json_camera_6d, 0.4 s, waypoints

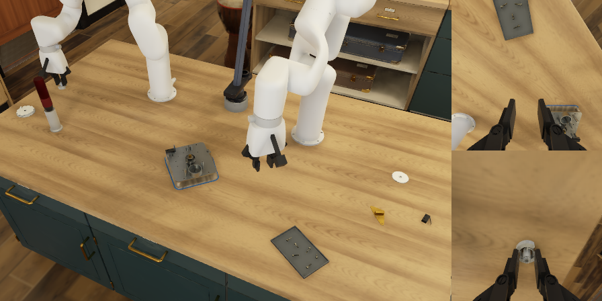R -735 -316 1731, 0 73 68, -98 -14 16, 24. L 108 29 1115, 0 74 68, -94 23 -25, 35. Camera 1739, 0 -74 -68
{"right": {"position": [-0.735, -0.316, 1.731], "rotation": [-0.211, 0.667, -0.714, -0.977, -0.143, 0.155], "gripper": 0.024}, "left": {"position": [0.108, 0.029, 1.115], "rotation": [0.342, 0.635, -0.692, -0.940, 0.231, -0.253], "gripper": 0.035}}

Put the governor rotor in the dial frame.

{"right": {"position": [-0.735, -0.316, 1.731], "rotation": [-0.211, 0.667, -0.715, -0.978, -0.145, 0.153], "gripper": 0.000}, "left": {"position": [0.108, 0.029, 1.115], "rotation": [0.342, 0.636, -0.692, -0.940, 0.231, -0.253], "gripper": 0.035}}
